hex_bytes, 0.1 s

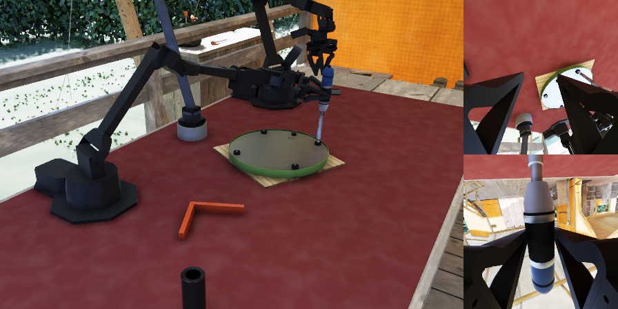R 278 391 1241, 96 16 -25, 26 -7 96, 31. L 301 399 1506, -8 94 -34, 31 -30 -90, 44. Camera 589, 0 43 90, 100 0 0

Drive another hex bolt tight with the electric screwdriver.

8207FB80280080080098E800800800800800800555
